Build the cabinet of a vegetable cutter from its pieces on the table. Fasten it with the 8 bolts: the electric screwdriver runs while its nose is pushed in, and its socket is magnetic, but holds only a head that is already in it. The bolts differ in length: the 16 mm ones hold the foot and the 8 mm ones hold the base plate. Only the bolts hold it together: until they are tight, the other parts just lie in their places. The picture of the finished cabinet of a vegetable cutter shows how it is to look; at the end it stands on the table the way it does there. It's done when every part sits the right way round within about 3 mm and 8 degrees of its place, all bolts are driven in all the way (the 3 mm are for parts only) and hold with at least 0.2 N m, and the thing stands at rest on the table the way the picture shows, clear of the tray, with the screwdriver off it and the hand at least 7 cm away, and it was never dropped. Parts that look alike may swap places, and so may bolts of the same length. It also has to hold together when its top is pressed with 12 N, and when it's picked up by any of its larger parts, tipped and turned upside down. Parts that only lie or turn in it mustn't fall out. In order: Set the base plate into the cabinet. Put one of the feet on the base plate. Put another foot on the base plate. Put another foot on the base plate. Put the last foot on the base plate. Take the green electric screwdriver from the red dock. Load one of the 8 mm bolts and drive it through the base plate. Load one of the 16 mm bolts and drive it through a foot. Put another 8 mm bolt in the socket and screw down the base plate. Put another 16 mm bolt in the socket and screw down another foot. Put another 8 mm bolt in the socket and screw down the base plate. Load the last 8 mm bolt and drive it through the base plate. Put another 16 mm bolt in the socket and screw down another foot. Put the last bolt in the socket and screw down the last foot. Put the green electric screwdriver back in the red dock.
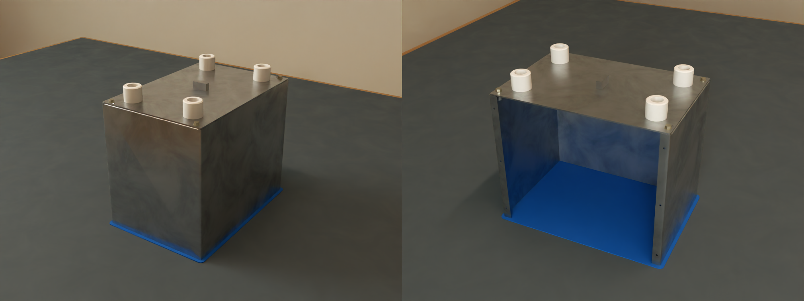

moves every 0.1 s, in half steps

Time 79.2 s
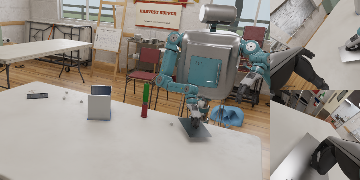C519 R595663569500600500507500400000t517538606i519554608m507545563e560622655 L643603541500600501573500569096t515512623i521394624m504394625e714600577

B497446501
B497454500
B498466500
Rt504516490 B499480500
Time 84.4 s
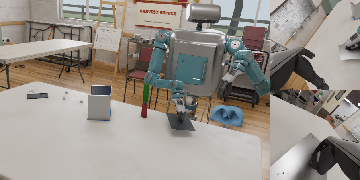C519 R578659578500600500508500400000t518538606i519554608m507545563e540622666 L626603551500600501573500569096t515512623i521394624m504394625e695600588

R494428501
R494420501
R494416501500502500500
R494416501
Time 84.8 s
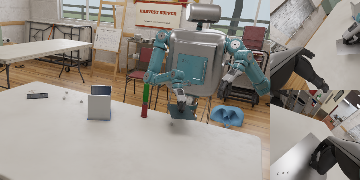C519 R576643578500600499507499400000t518538607i519554608m507545563e538620662 L626603551500600501573500569096t515512623i521394624m504394625e695600588

R494416501e486480467
R494416501500500500500t502516491i504483486e469468457
R494416503e457458452
R491418505500500500500e452452451
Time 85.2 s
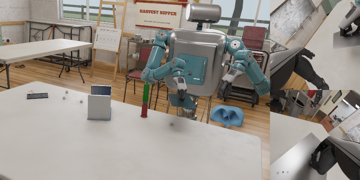C519 R575625579500600499507499400000t518537607i519554608m507545563e533614654 L626603551500600501573500569096t515512623i521394624m504394625e695600588

R483420506e447446456
R473424509500502500500e442442466
R457434513
R442450519500502498500
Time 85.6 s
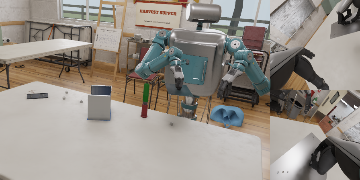C519 R568611581500600498506498400000t518537607i519554608m507545563e522603647 L626603551500600501573500569096t515512623i521394624m504394625e695600588

R430470522
R424484523e444490538
R422492523498502500500
R420496523
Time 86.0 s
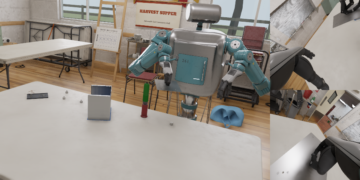C519 R552608586501600497505497400000t518537607i519554608m507545563e511601655 L626603551500600501573500569096t515512623i521394624m504394625e695600588

R422498523
R420498523498502500500
R420498523
R420500525
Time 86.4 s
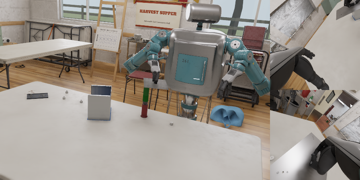C519 R537608591501600496504496400000t518537607i519554608m507545563e502600668 L626603551500600501573500569096t515512623i521394624m504394625e695600588

R420500525500502498500
R420498525498504498500
R420498523
R422502523498502500500e484492556
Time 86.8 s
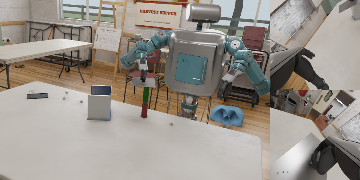C519 R517608597502600495502495400000t518537607i519554608m507545563e495596681 L626603551500600501573500569096t515512623i521394624m504394625e695600588

R422510525498502500500
R422518525498502500500
R424522523498504500500
R426526522
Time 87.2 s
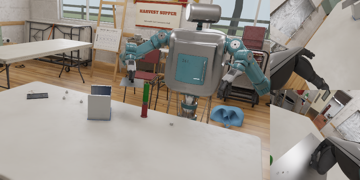C519 R501612601502600493500493400000t518537607i519554608m507545563e493594694 L626603551500600501573500569096t515512623i521394624m504394625e695600588

R428528522500502500500
R428526522498502500500
R426524522498502500500
R426522522498502500500
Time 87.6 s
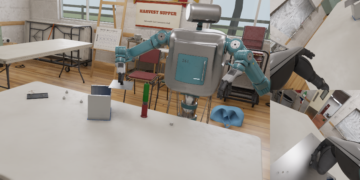C519 R487618606502600492499492400000t518537607i519553608m507545563e492591702 L626603551500600501573500569096t515512623i521394624m504394625e695600588

R426518522498504500500
R424514523498504500500
R422512525
R422510525498502500500
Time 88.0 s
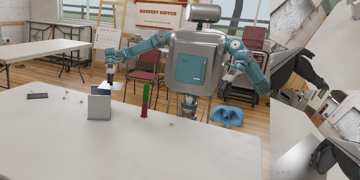C519 R469622611503600491497491400000t518537607i519553608m507545563e491589705 L626603551500600501573500569096t515512623i521394624m504394625e695600588

R422506525498502498500
R420502523
R420500523498502500500
R426500522498504500500
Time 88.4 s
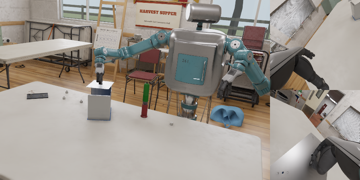C519 R452623616503599489496489401000t518537607i519553608m507545563e490587704 L626603551500600501573500569096t515512623i521394624m504394625e695600588

R444510518t501516490
R465522512
R487520506
hold
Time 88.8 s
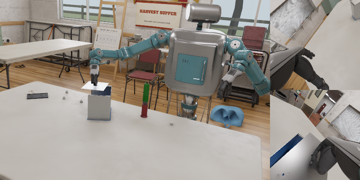C519 R445626618504599489495489401000t518537607i519553608m507545563e489588701 L626603551500600501573500569096t515512623i521394624m504394625e695600588

hold
hold
hold
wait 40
Rt501516490
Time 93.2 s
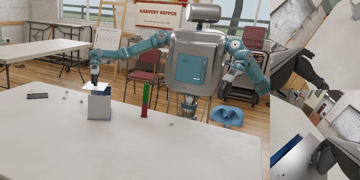C519 R445626618503599489495489401000t518537607i519553608m507545563e490588701 L626603551500600501573500569096t515512623i521394624m504394625e695600588

hold
hold
hold
hold
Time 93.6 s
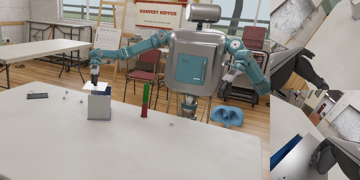C519 R445626618503599489495489401000t518537607i519553608m507545563e490588701 L626603551500600501573500569096t515512623i521394624m504394625e695600588

hold
R502498502500498498500
R513500505504494498500
R525502507509488495500
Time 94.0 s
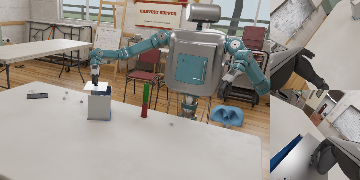C519 R447627619505599491498491400000t518537607i519554608m507545563e489588701 L626603551500600501573500569096t515512623i521394624m504394625e695600588

R531504511511486495500
R527506509509486495500
R517514506508492495500
R508518503504496498500
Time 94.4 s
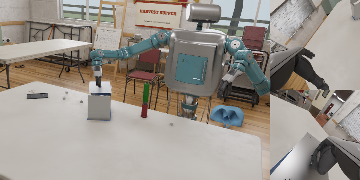C519 R452629621509600498505497400000t517537607i519554608m507545563e489587700 L626603551500600501573500569096t515512623i521394624m504394625e695600588

hold
R502502500
R500498500
hold
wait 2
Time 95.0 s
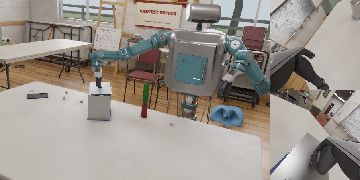C519 R452631621509600498506497400000t517537607i519554608m507545563e490588700 L626603551500600501573500569096t515512623i521394624m504394625e695600588

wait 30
R500498500500502500500
R502500500498506500500
R502500500496508500500
R502500500494508501500
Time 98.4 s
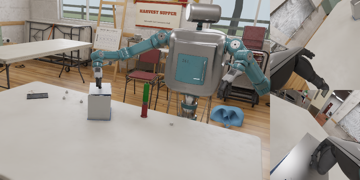C519 R453631621509600497503496400000t517537607i519554608m507545563e490588702 L626603551500600501573500569096t515512623i521394624m504394625e695600588

R500500500494508501500
R502500502496510500500
R502500502496508500500
R500500500
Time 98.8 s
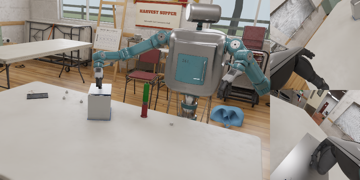C519 R453631621508599492496493400000t517537607i519554608m507545563e491589705 L626603551500600501573500569096t515512623i521394624m504394625e695600588

R500502500
R500504500
R500506500
R500504500
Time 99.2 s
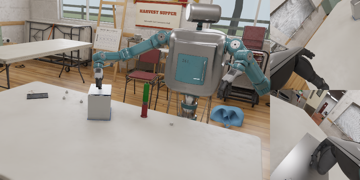C519 R453633621508599492496492400000t517537607i519554608m507545563e491590705 L626603551500600501573500569096t515512623i521394624m504394625e695600588

R500504500
R500502500
hold
R502498500
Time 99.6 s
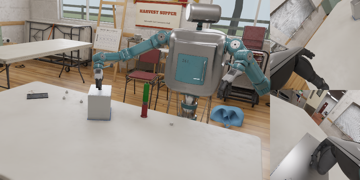C519 R453634621508599492496492400000t517537607i519554608m507545563e492590704 L626603551500600501573500569096t515512623i521394624m504394625e695600588

R502500500
hold
R500500502
R498500502
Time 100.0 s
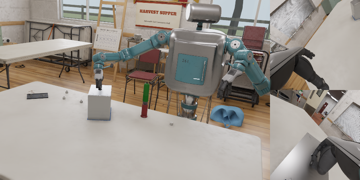C519 R453634621508599492496492400000t517537607i519554608m507545563e492590705 L626603551500600501573500569096t515512623i521394624m504394625e695600588

R496500500
R498500498
R500500496
hold
R502500498
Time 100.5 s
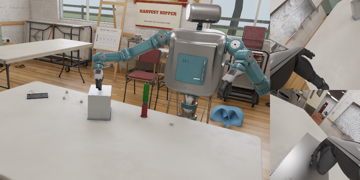C519 R453634621508599492496492400000t517537607i519553608m507545563e492590704 L626603551500600500573500569096t515512623i521394624m504394625e695600588

R504500500
R504500502
R500502502
R498500502
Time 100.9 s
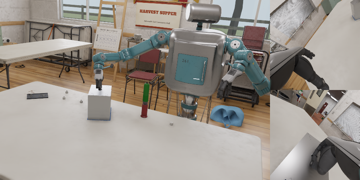C519 R453634621508599492496492400000t517537607i519553608m507545563e492590705 L626603551500600501573500569096t515512623i521394624m504394625e695600588

R496502502
R494502501
hold
hold
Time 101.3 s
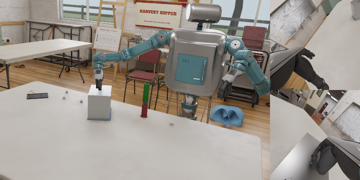C519 R453634621508599492496492400000t517537607i519553608m507545563e492591704 L626603551500600501573500569096t515512623i521394624m504394625e695600588

R498502500
R500502500
R502502500
R504502498
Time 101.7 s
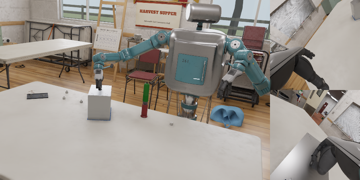C519 R453634621508599492496492400000t517537607i519553608m507545563e492591705 L626603551500600501573500569096t515512623i521394624m504394625e695600588

hold
R502500500500500500500
R500500500
R498500500
hold
R498498500
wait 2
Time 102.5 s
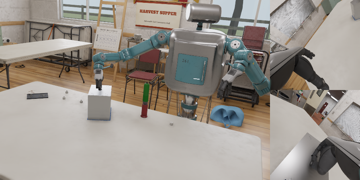C519 R453634621507599492496492400000t517537607i519553608m507545563e492590704 L626603551500600501573500569096t515512623i521394624m504394625e695600588

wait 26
R498500500t502512494i503488491
Rt501504499i501496498
Rt500499500i500501500
Rt500498500
Rt500498500i500502500
Rt500497500i500503500
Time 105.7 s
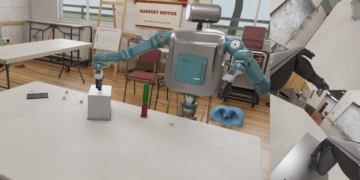C519 R453634621507599492496492400000t517535607i519555608m507545563e492590704 L626603551500600501573500569096t515512623i521394624m504394625e695600588

Rt500494500i499508499m500499502
Rt500494500i499509500m500499506
Rt500496501
Rt500498500m500500506
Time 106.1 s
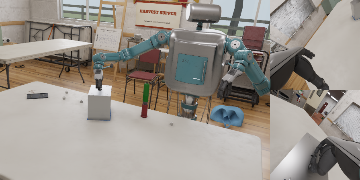C519 R453634621507599492496492400009t517530607i518564608m507544568e492590704 L626603551500600501573500569096t515512623i521394624m504394625e695600588

Rm500500506
hold
hold
R502496500t500499500m500500501
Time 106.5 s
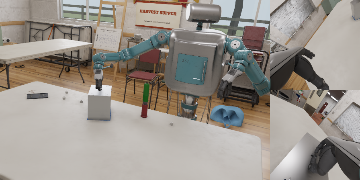C519 R453634621508599492496492400010t517529607i518565608m507544573e492590704 L626603551500600501573500569096t515512623i521394624m504394625e695600588

R502488500
R500476500
R500468500t500501500
R500460500
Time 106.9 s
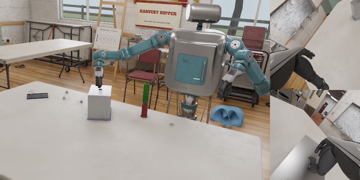C519 R453629621507599492496492400010t517529607i518565608m507544574e491589705 L626603551500600501573500569096t515512623i521394624m504394625e695600588

R500458500
R500464500
R500474500
R500486500
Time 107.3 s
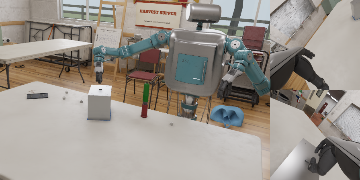C519 R453622621507599492496492400010t517529607i518565608m507544574e489586706 L626603551500600501573500569096t515512623i521394624m504394625e695600588

hold
R500500500
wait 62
Rt500499501i499501502m500500501
Rt501493509i499509511m499501512
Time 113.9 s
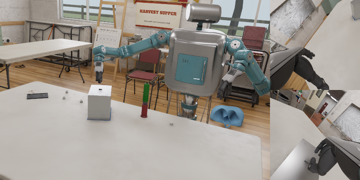C519 R453622621507599492496492400011t517529607i517566610m506544575e489586706 L626603551500600501573500569096t515512623i521394624m504394625e695600588

Rt501478517i500524517m498509532
Rt500469516i502533513m498538547
Rt498469507i504526505m498559537
Rt498480500m500544518
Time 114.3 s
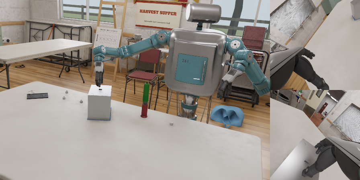C519 R453622621507599492496492400085t517495625i520601626m504589626e489586706 L626603551500600501573500569096t515512623i521394624m504394625e695600588

Rt498489498i502506498m500526501
Rm500511499
hold
hold
hold
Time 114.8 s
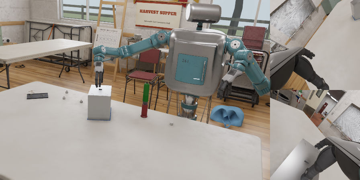C519 R453622621507599492496492400096t516488623i521601626m504605626e489586706 L626603551500600501573500569096t515512623i521394624m504394625e695600588

hold
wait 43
B500494500
B501483500
B501469501
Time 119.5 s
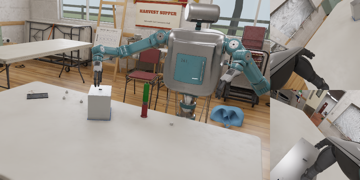C519 R449621622507599492496492400096t516487623i521601626m504606626e486586707 L622603552499600501573500569096t515512623i521394624m504394625e692600589

B501457501
B501448501
B502442501
B502439501
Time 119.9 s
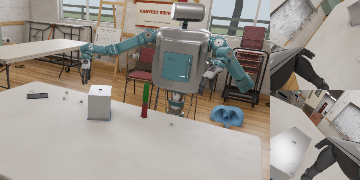C519 R427622632507599492496492400096t516487623i521601626m504606626e466586716 L601603563500600501572500569096t515512623i521394624m504394625e672600599

B502440501
B502443501
B502449501
B501458501
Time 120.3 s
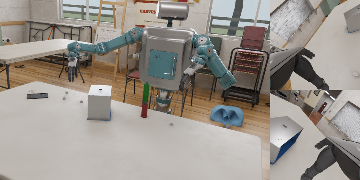C519 R407622641508599492496492400096t516487623i521601626m504606626e443586726 L580603572500600500572500569096t515512623i521394624m504394625e649600610

B501469501
B500482500
hold
hold
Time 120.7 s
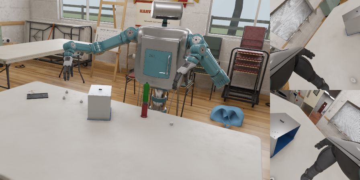C519 R399622645508599492497492400096t516487623i521601626m504606626e434586730 L572603576500600500572500569096t515512623i521394624m504394625e641600614

hold
hold
hold
hold
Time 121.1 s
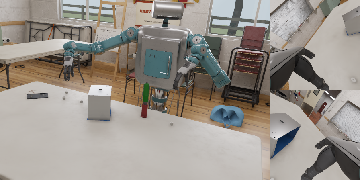C519 R399622644508599492497492400096t516487623i521601626m504606626e435586730 L573603576500600501572500569096t515512623i521394624m504394625e641600613

hold
hold
hold
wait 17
Rt500504501i501502499
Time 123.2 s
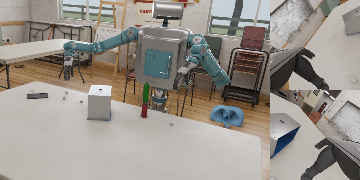C519 R399622644508599492497492400096t516487623i521601626m504606626e435586730 L573603576500600501572500569096t515512623i521394624m504394625e641600614

R507512505502502502500t499511502i501497500m500494500
R514530515504504504500t499515501i500492500m500489500
R523548526505504506500t500513500i500494499m500489500
R530560533507506505500t500510500i500495499m500489500
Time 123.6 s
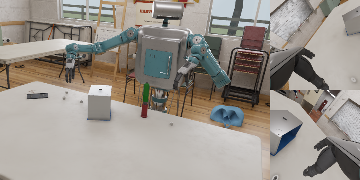C519 R402628647505600494494494400077t515502625i521592627m504596626e436587734 L573603576500600501572500569096t515512623i521394624m504394625e641600614

R534566536509508507500t500511500i500494499m500488500
R534570536509510507500t500514500i500491500m500488500
R534570538505510506500t500512500i500491500m500488500
R532568539502512502500t500509500i500490500m500488500
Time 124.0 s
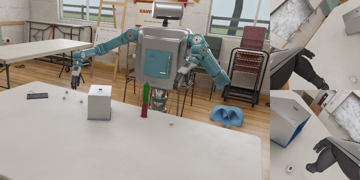C519 R409642656500600499488499401051t515517625i521584626m504581626e442589744 L573603576500600501572500569096t515512623i521394624m504394625e641600614

R528560535502512500500t500502500i500490500m500495500
R523548528500510500500t500502500i500495500m500495500
R514530517t500499500m500499500
Rt500507499i500495499m500496499
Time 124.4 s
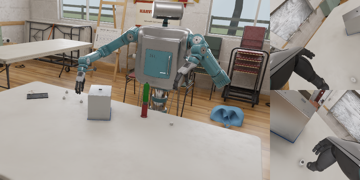C519 R413652661500600499481500402040t515520625i521575626m504574626e447593750 L573603576500600501572500569096t515512623i521394624m504394625e641600614

Rt501516496i500489497m500493498
R500500500t501519495i500487497m500493498
Rt500495501i500502501m500502501
hold
